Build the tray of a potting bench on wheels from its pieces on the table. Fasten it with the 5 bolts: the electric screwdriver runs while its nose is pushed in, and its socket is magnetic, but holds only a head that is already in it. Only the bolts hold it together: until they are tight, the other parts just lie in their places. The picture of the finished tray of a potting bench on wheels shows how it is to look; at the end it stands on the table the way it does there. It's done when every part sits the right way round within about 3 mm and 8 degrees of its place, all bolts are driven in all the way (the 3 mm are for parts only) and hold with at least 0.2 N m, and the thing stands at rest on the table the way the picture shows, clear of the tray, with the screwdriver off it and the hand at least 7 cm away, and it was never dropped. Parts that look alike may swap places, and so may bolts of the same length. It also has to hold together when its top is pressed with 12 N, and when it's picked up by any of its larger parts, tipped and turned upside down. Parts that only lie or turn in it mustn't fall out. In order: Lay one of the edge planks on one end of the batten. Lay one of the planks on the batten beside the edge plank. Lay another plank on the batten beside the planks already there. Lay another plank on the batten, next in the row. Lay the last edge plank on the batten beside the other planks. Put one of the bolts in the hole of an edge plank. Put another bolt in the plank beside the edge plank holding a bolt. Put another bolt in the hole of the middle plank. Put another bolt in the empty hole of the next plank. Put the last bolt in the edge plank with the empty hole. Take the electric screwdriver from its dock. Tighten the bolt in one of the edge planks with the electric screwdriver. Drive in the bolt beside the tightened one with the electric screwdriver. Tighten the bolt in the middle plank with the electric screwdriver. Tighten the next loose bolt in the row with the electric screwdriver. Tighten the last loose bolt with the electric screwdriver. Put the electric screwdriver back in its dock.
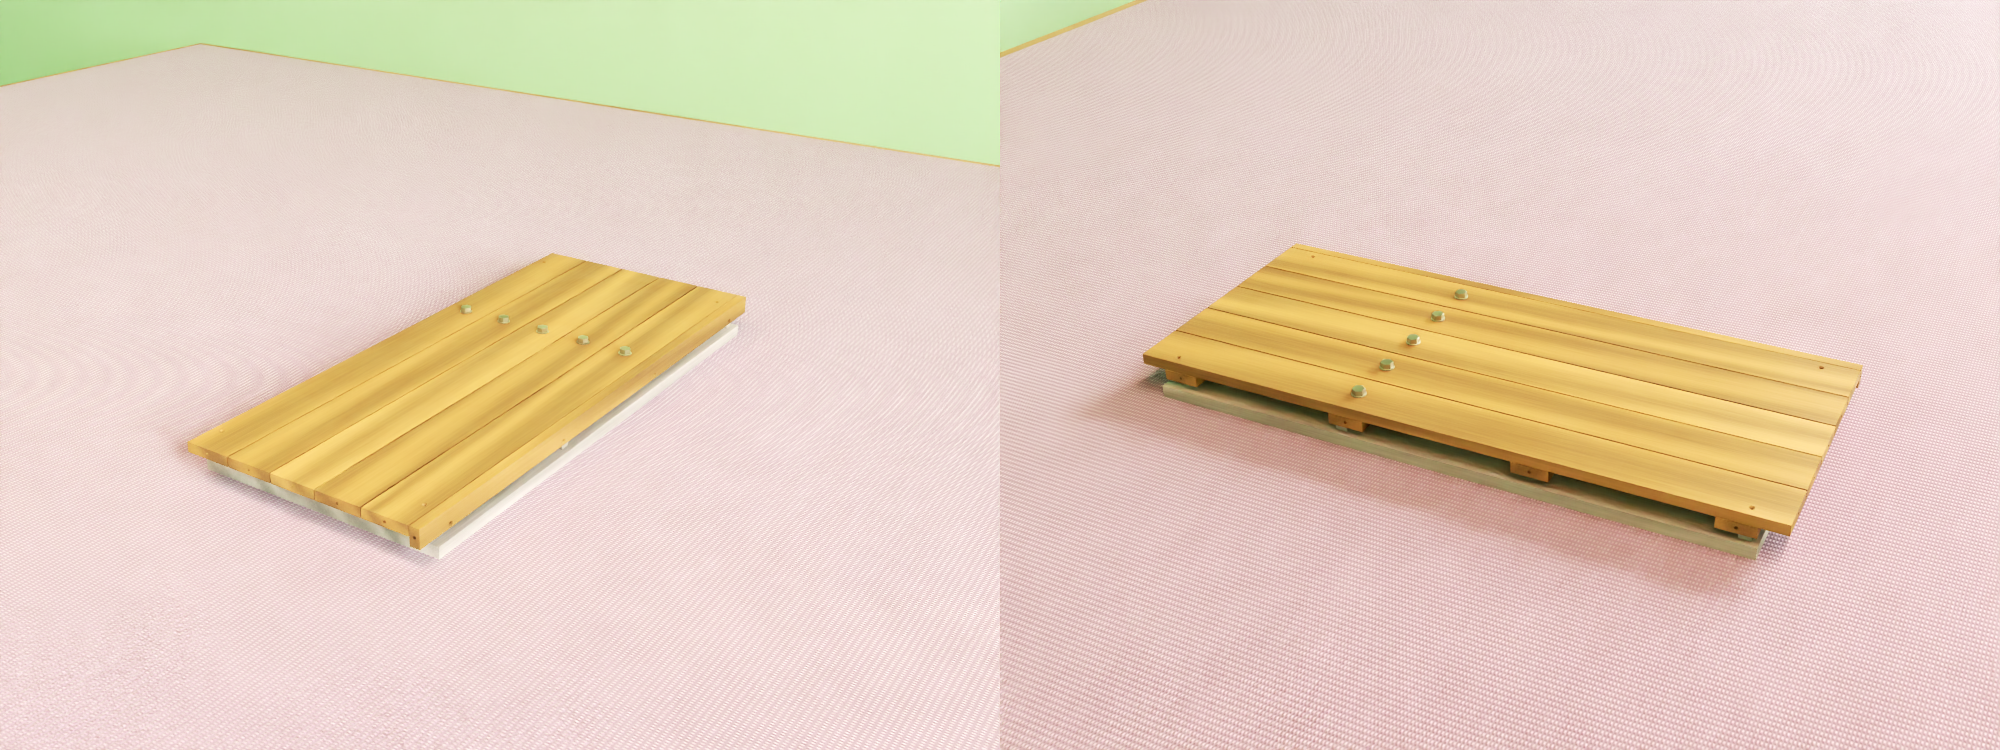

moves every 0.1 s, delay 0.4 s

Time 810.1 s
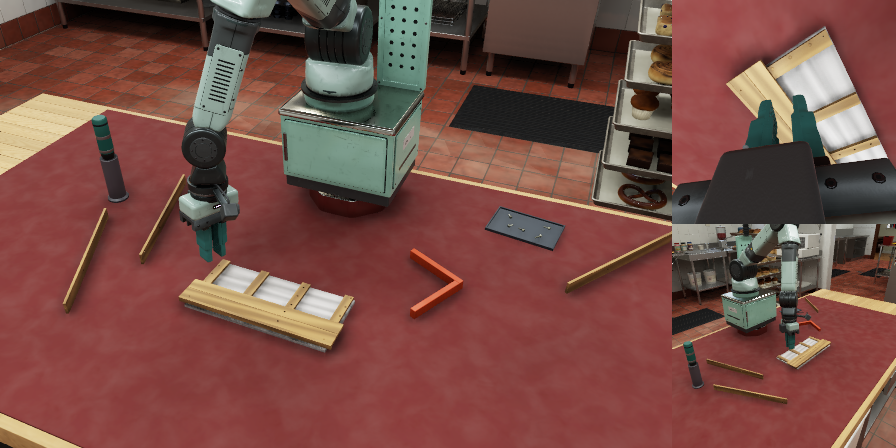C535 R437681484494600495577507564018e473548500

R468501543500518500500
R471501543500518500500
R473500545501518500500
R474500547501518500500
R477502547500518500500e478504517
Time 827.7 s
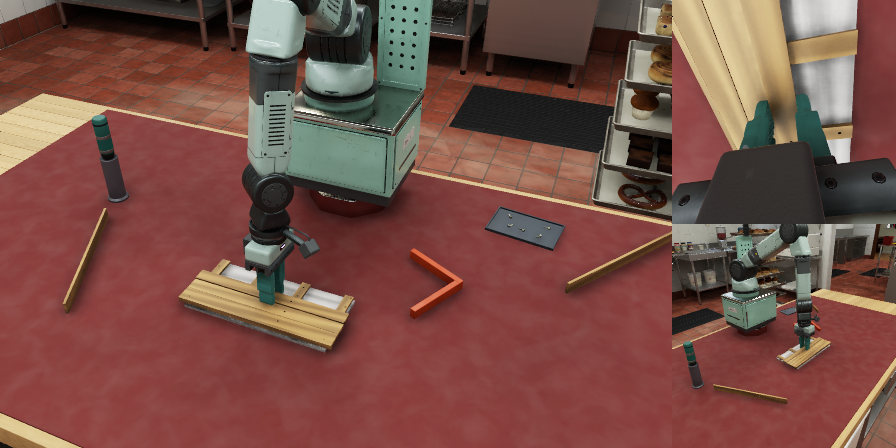C535 R469696469497600493540507591024e481558490

hold
hold
hold
hold
hold
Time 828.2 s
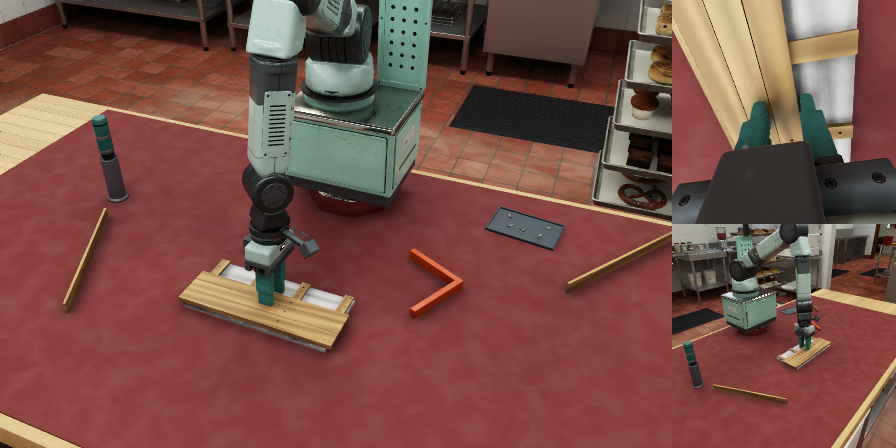C535 R469696469497600493540507591031e481558490

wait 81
R500499500
R502491499500499500500
R504481498500497500487
R514476492500488500500
R526478485500478500500
R538482479500469500500
R545485476500464500500
R549488479500460500500
R550491485500460500500
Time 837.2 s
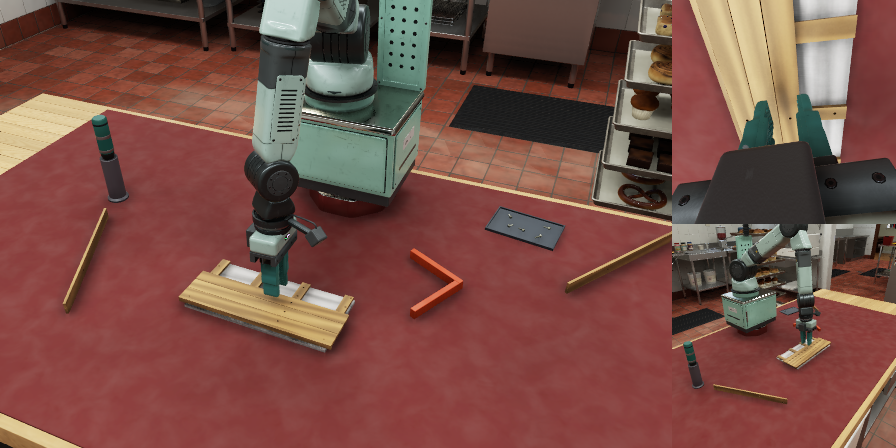C535 R474687465498600493524508597018e491552492

R552493491500459500500
R553496496500460500500
R554497501500459500500
R554498505500459500500
R553499508500460500500
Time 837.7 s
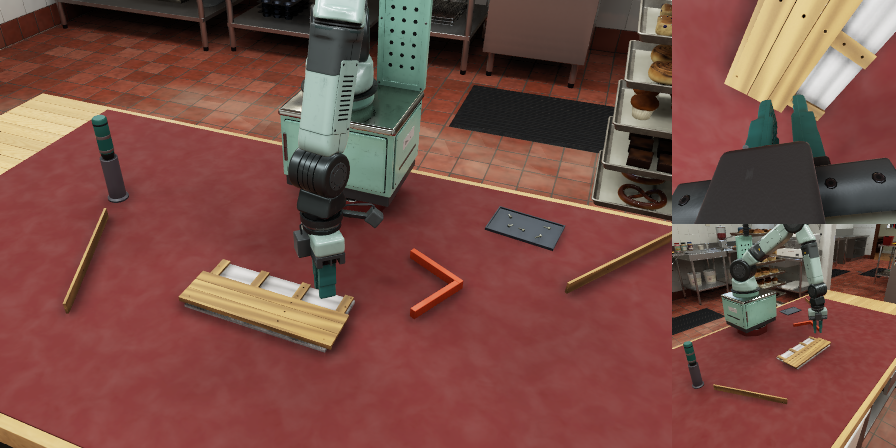C535 R499681457503600493457507590018e506549494

R553500510500460500500
R551500513500461500500
R550500516501461500500
R550500519501460500500
R548500521500460499500
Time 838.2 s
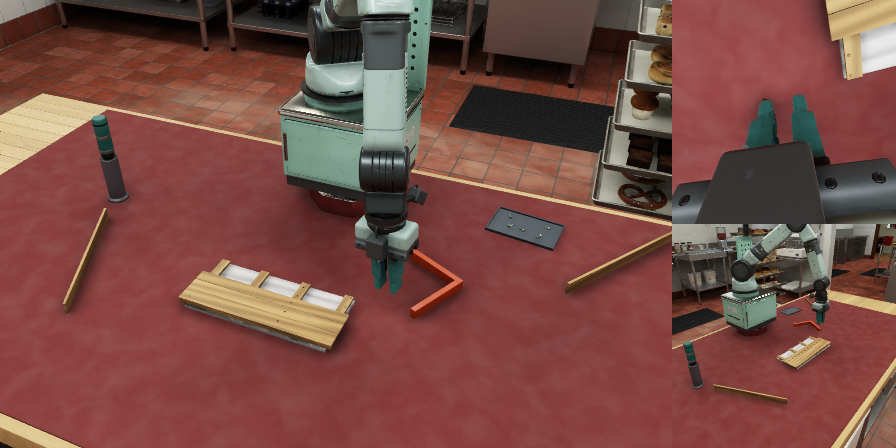C535 R527681459507600497408507538018e517549496

R548499524500459499500
R546499526500460500500
R545500528500461500500
R545501529500461500500
R546501528500462500500
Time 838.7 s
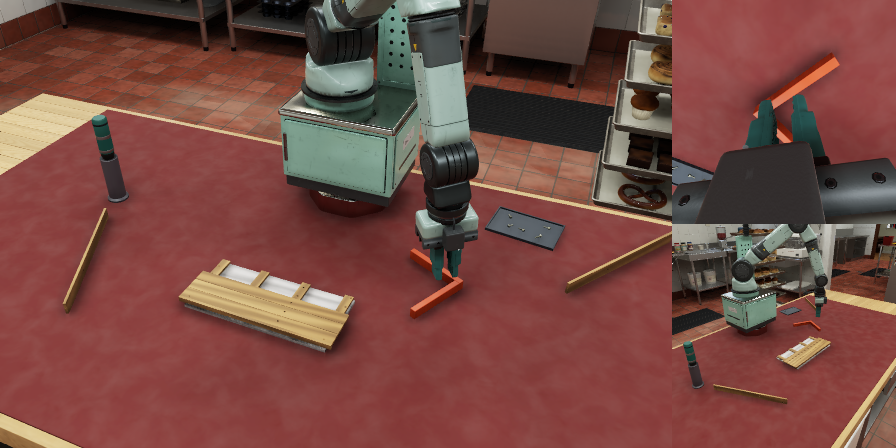C535 R552680469507600503406508467018e528549499

R548500526500463500500
R551500524500464500500
R551500521500466500500
R552501517500470500500
R553501514500472500500
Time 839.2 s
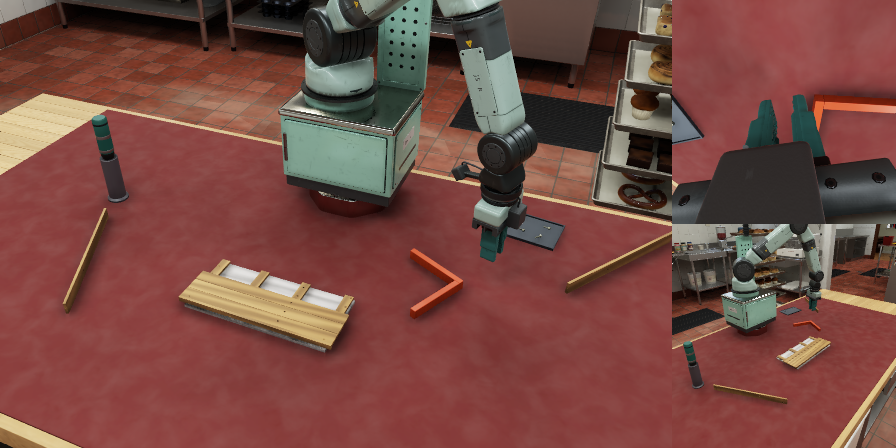C535 R578681485503600507456507411018e541551504

R553501510500474500500
R555501507500475500500
R555502506500477500500
R555501505500479499500
R555502504500480499500
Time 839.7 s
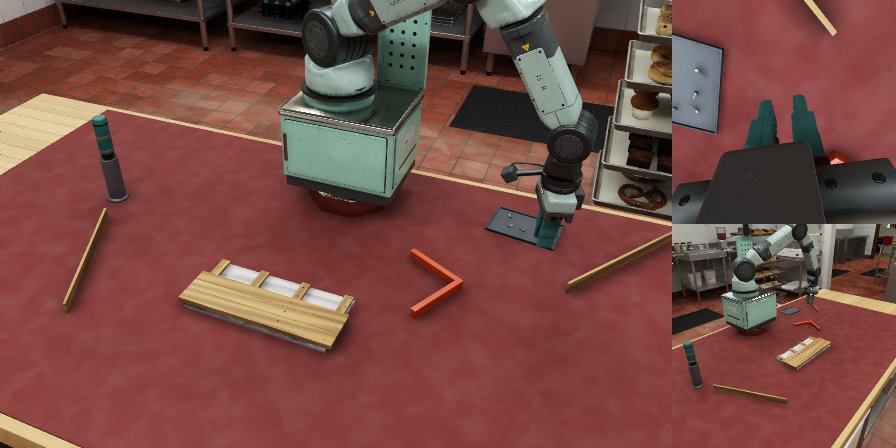C535 R606681492498600508507508401018e554560507

R551504503500480500500
R544511504500483500500
R534517502500487499500
R520520501500493499500
R509518500499497499500
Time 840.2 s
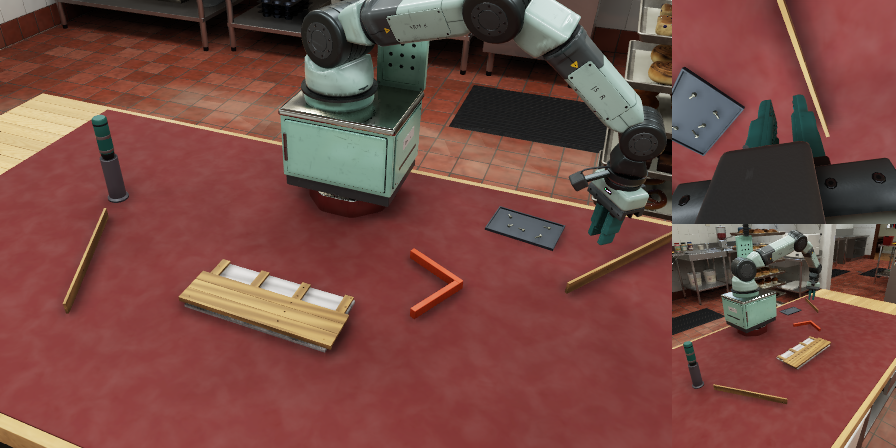C535 R631682495496600507540509409018e568578511

R502512499
hold
R500501500500500500500
hold
hold
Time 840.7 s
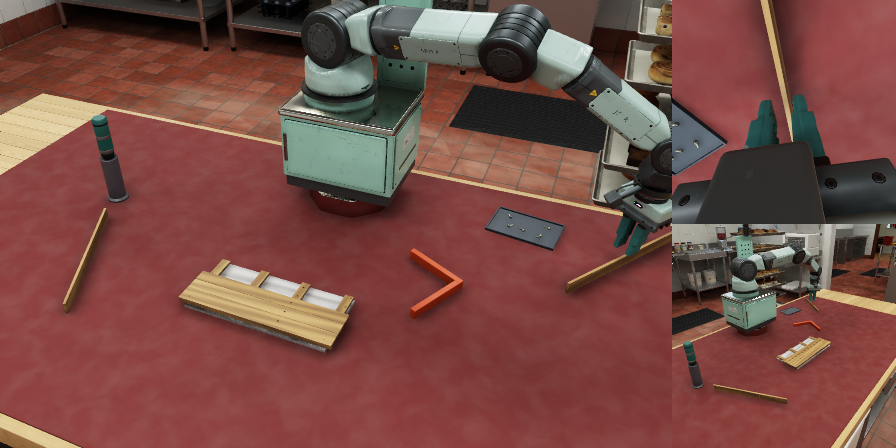C535 R641690495495600506552508415018e575593514

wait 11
R500501500
R500503500
R499505501
R499506501
R500506500
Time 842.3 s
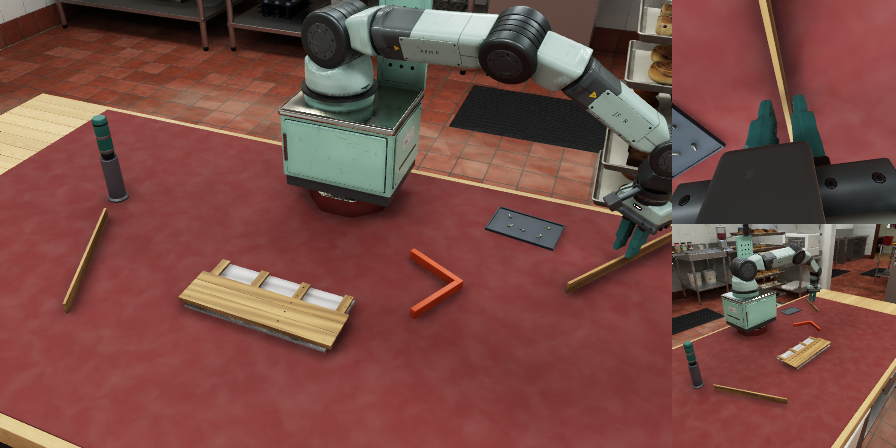C535 R641690495495600506552508415018e575593514

R500506500
R500506501
R499506501
R499506502
R498505503
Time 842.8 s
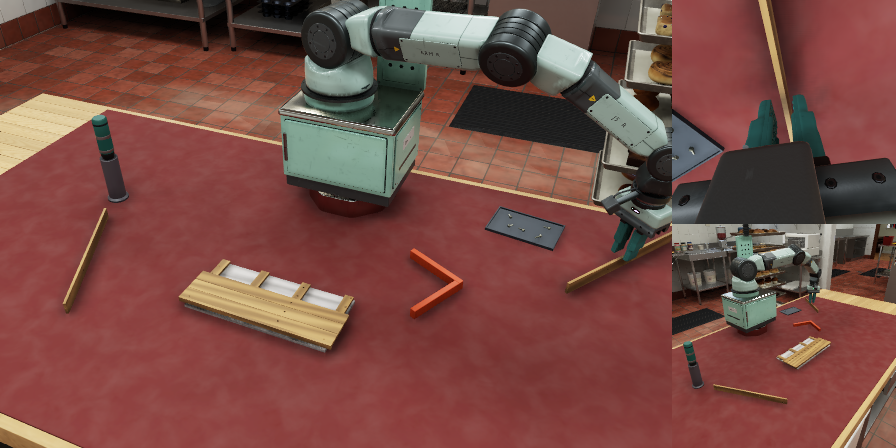C535 R641693495495600506552508415018e575595514

R498504504
R497502504
R497502504
R498503503
R499504503500500500505
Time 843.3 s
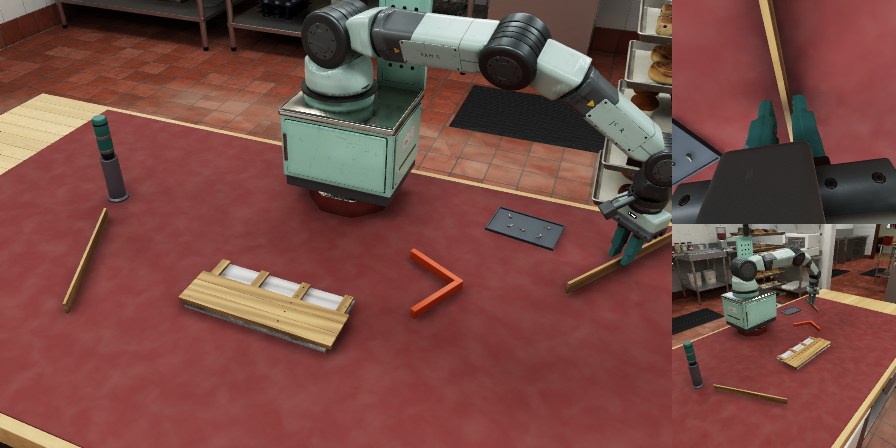C535 R640696497495600506552508415018e575596514

R500504502
R500504500500500500511
R500505499
R500504500500500500506
R500503501
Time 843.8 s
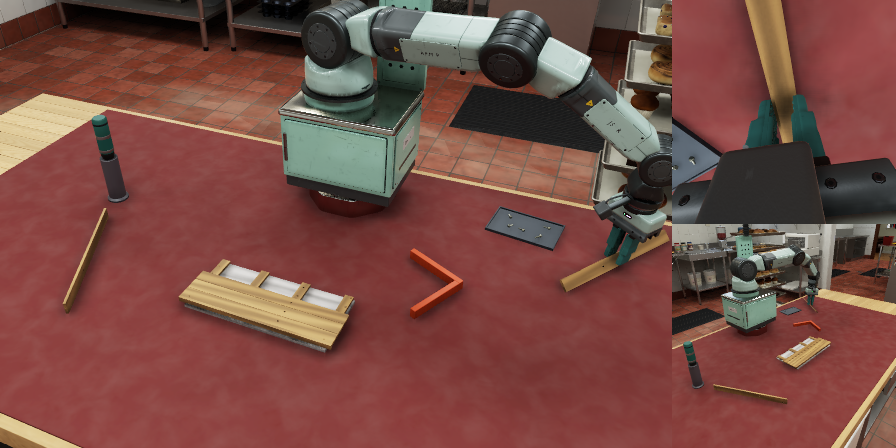C535 R639698498495600506552508415019e575595514

R500503501
R500503501
R500503500
R500503500
R500500500
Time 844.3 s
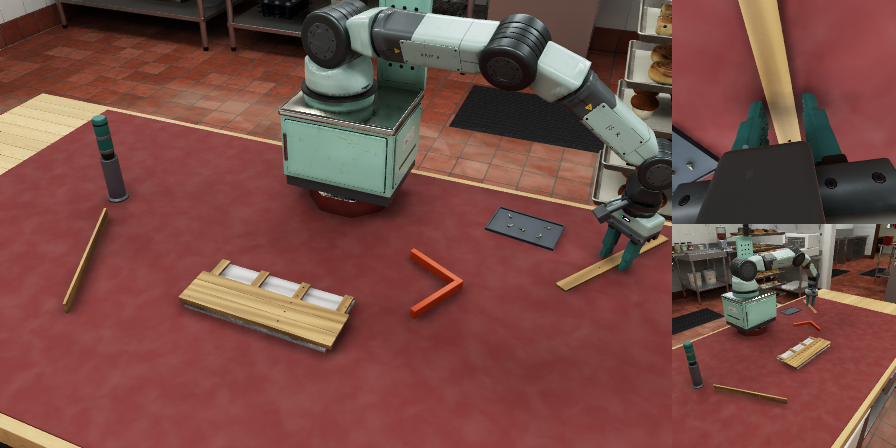C535 R639700498495600506552508415035e576597514

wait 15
R500500500500500500497
hold
hold
R500500500500500500497
hold
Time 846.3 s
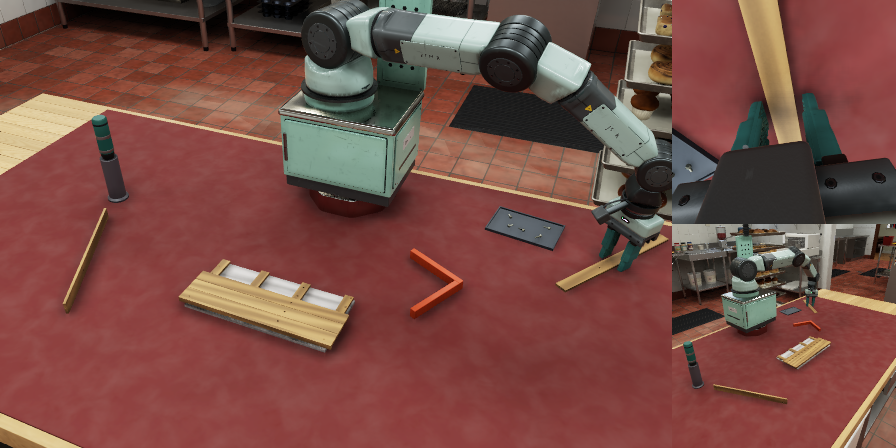C535 R639700499495600506552508415033e576597514

R500500500500500500497
hold
R500500500500500500497
hold
R500500500500500500497
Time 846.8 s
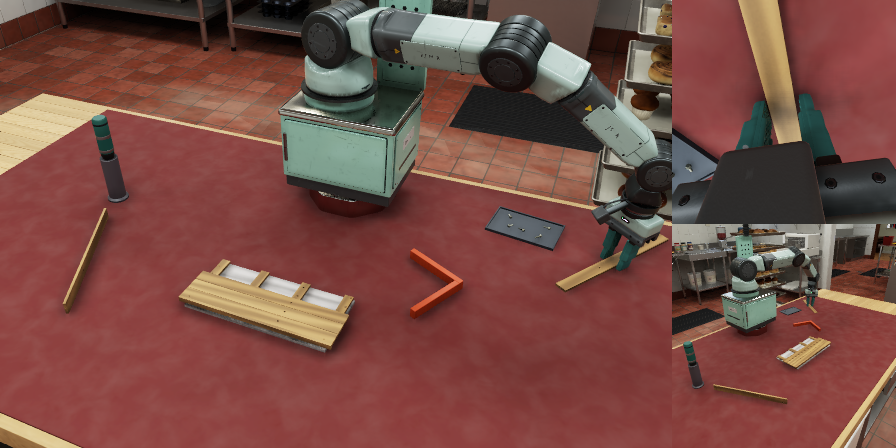C535 R639700499495600506552508415026e576597514

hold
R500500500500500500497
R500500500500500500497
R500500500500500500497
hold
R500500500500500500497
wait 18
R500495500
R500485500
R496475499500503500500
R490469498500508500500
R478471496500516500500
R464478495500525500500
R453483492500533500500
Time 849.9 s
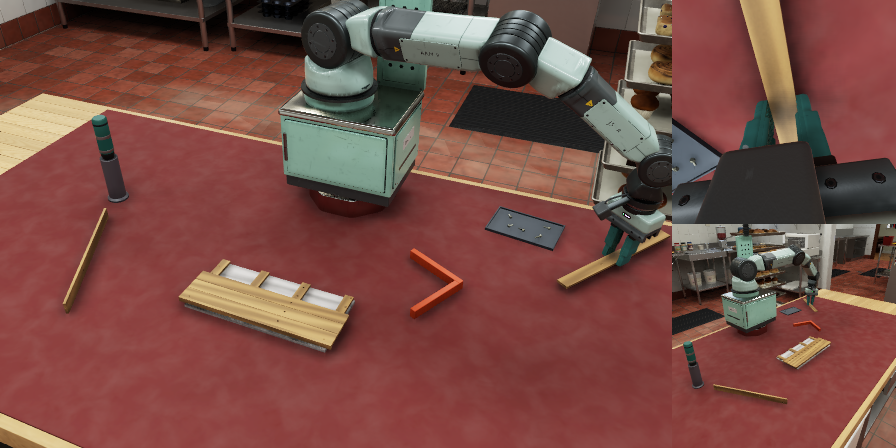C535 R638695498495600506550508414024e575592514

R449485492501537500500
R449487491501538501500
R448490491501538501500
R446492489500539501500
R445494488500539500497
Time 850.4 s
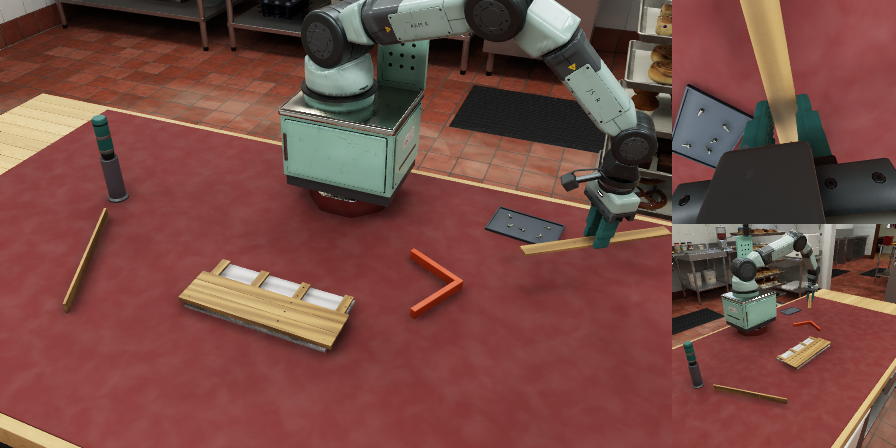C535 R620683495500600507506507400025e563569510

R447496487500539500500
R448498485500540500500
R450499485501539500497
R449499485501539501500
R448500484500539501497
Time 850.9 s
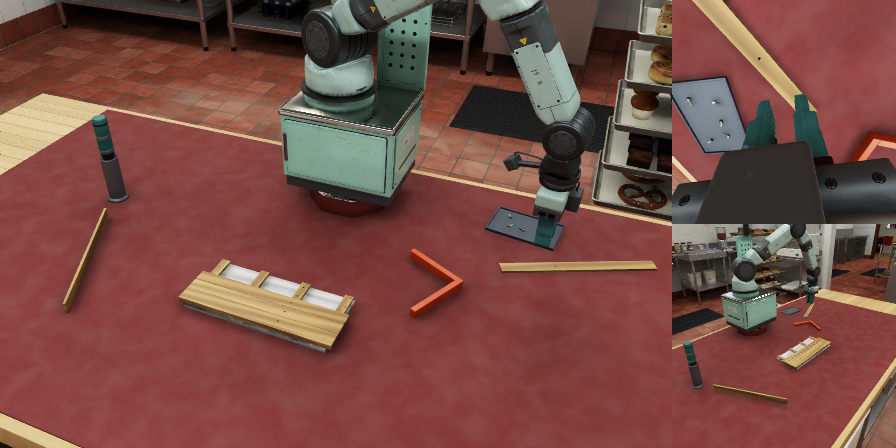C535 R592679490504600506440507420018e550553510

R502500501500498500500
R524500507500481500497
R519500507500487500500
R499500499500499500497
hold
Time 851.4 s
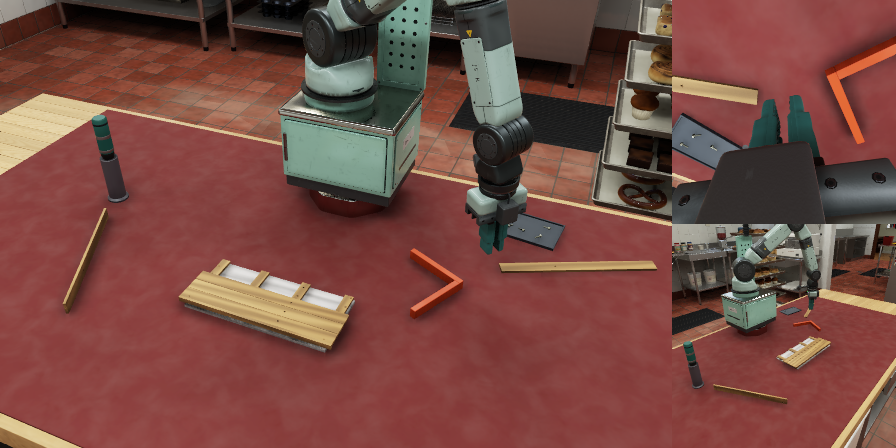C535 R572679484507600504408508461012e542548508

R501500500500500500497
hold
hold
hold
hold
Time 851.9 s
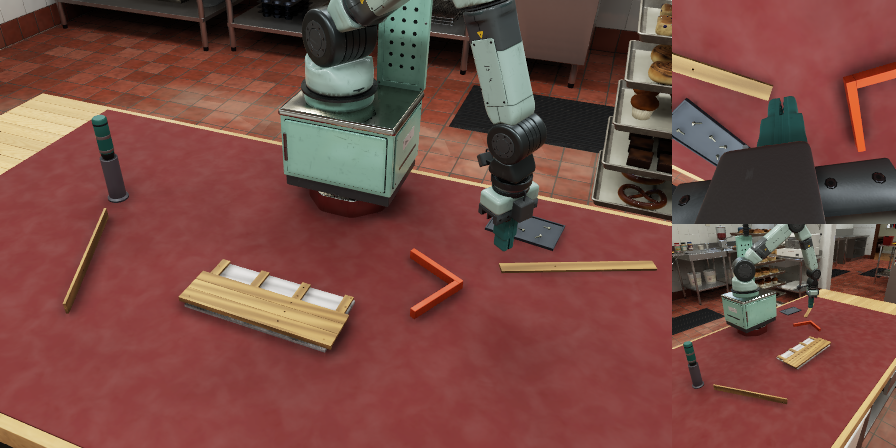C535 R577679485506600504413508451000e543549508

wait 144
R502501500500498500536
R507502501500495500500
R514503503500490500500
R523504505500483500500
R533505507500476500500
R541507509500470500500
R547508510500466500500
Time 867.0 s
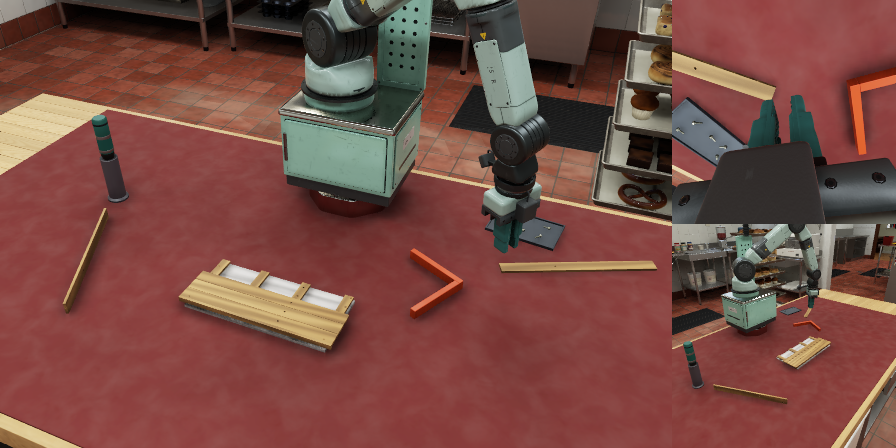C535 R580680486506600505417508445029e545550508

R549508511500464500500
R547509511500465500500
R544511510499468499500
R538514508500472499500
R528519506500480500500
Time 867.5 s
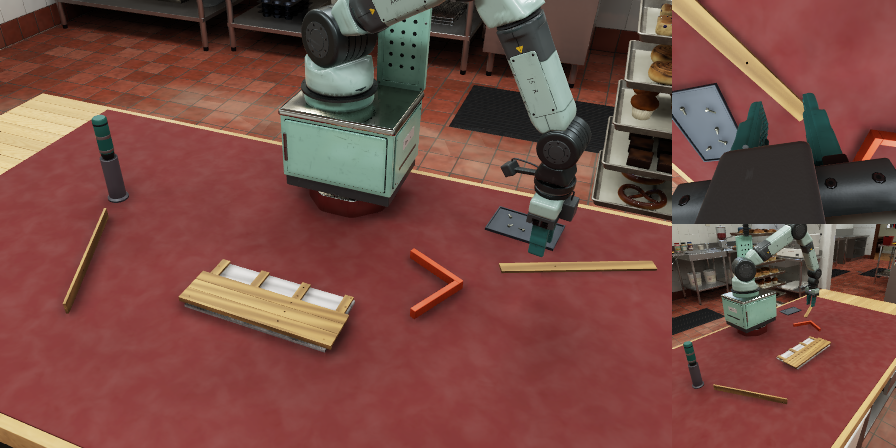C535 R603684491502600508463508408036e555560508

R519522504500486500500
R509520503
R503514500499498499500
R501508500
R500502500500500500500
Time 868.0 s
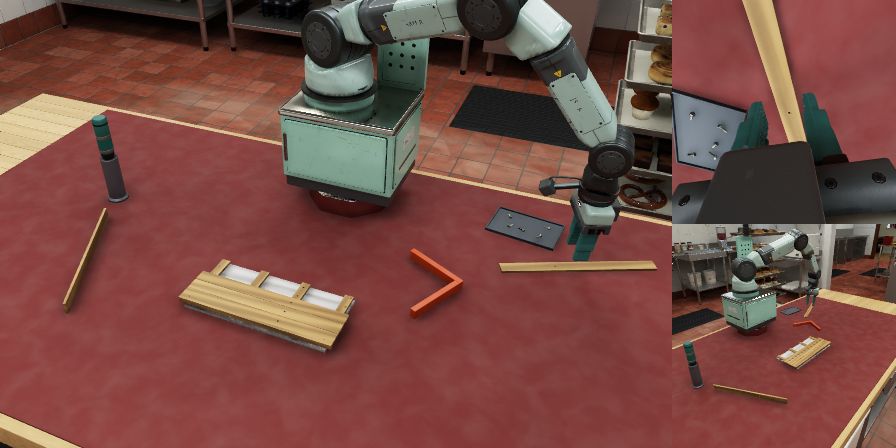C535 R618692494499600508500508400036e564575508

hold
hold
R500500500
hold
hold
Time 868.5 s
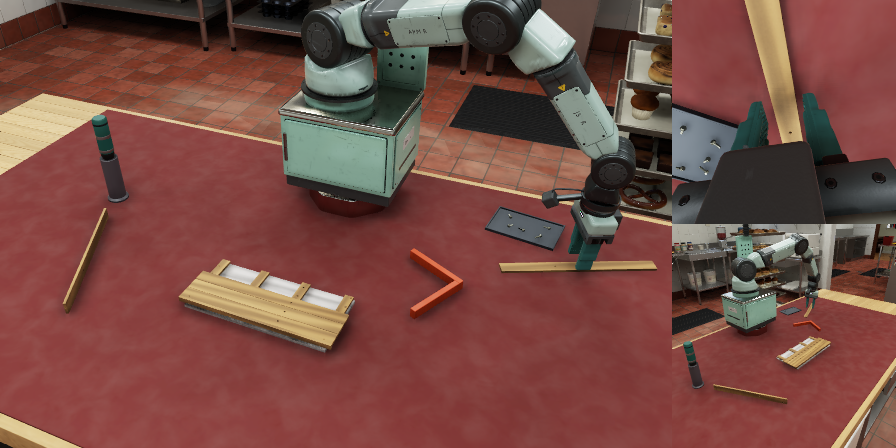C535 R619695494499600508502508400036e566578508

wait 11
R500502500
R500504501
R500505501
R500505501
R499506501
R500506500
R500505500
R500504500
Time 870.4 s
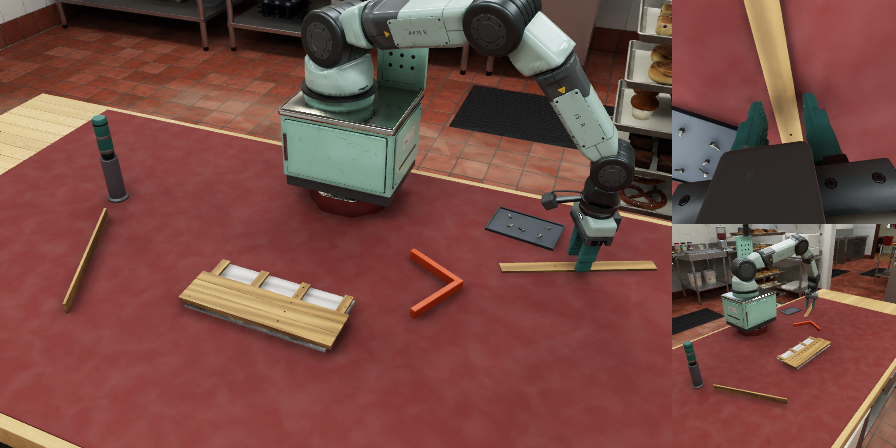C535 R619697495499600508502508400036e566579508

R500504500
R500503500
R500503500
R500503500
R500500500
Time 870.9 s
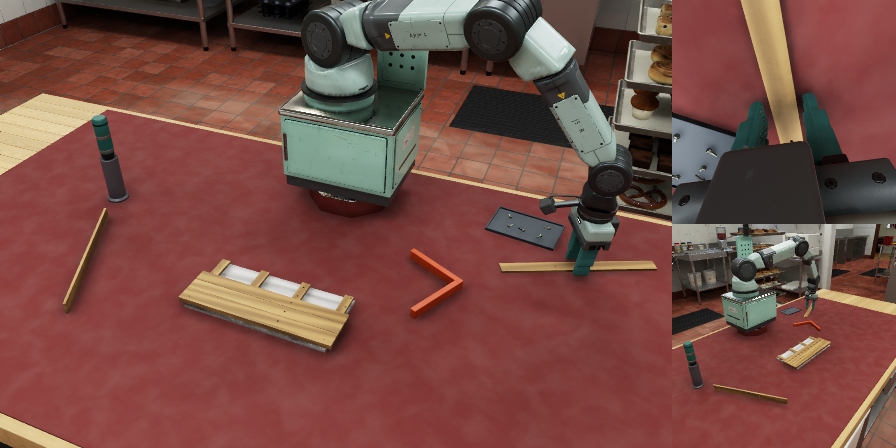C535 R619700495499600508502508400036e567581507

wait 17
R500500500500500500497
hold
hold
R500500500500500500497
hold
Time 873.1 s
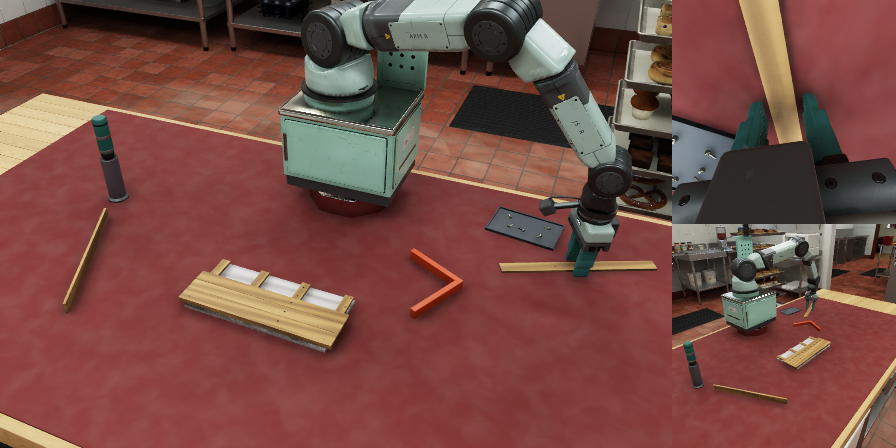C535 R619700495499600508502508400033e567581507

R500500500500500500497
hold
R500500500500500500497
hold
R500500500500500500497
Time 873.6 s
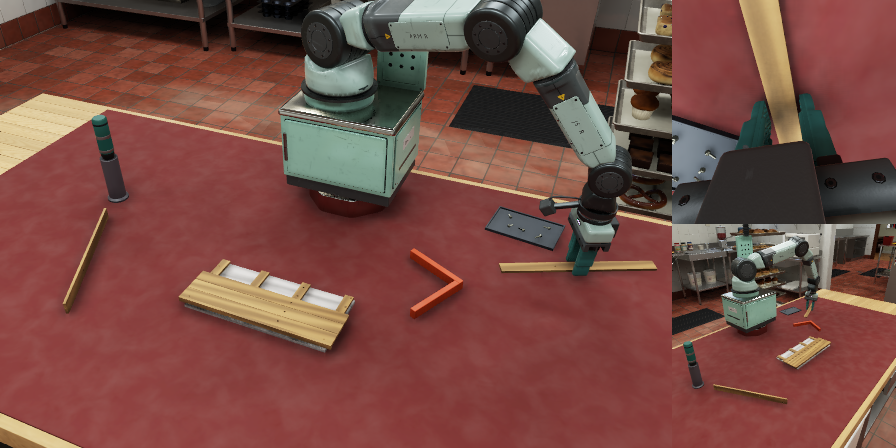C535 R619700495499600508502508400027e567581507

hold
R500500500500500500497
R500500500500500500497
R500500500500500500497
R500500500500500500497
hold
hold
R500500500500500500497
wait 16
R500498500
R500489500
R499480499500501500500
R493472498500504500500
R483470496500508500500
R468475493500515500500
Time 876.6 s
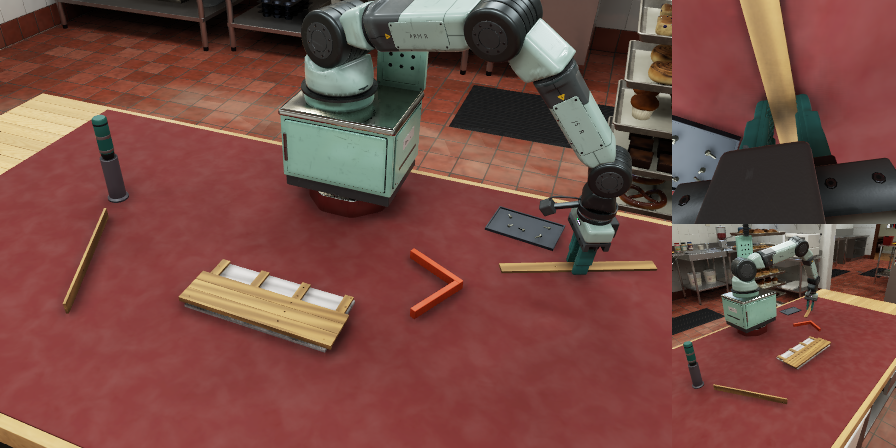C535 R618700495499600508502508400024e566580508

R456483491500521500500
R450487489500524500500
R450489489501525500500
R448490486501527501500
R450492484500528501500
